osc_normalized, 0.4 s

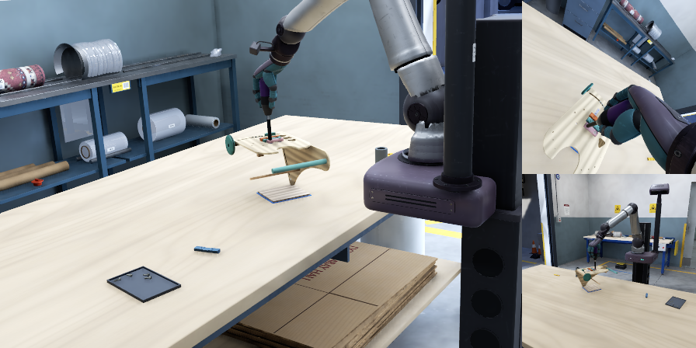R 614 -145 283, 0 -2 -100, 96 -29 1, 26, tips 14 25 124, 20 66 125, 4 66 125, -12 61 122, -28 62 109. Base. Camera -511 1321 622, 60 -75 -28, -79 -60 -6

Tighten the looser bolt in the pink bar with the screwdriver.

[-0.003, 0.000, -0.010, 0.000, 0.000, 0.000, 0.78, 0.000, 0.000, 0.000, 0.000, 0.000, 0.000, 0.000, 0.000, 0.000, 0.000, 0.000, 0.000, 0.000, 0.000, 0.000, 0.000, 0.000, 0.000]
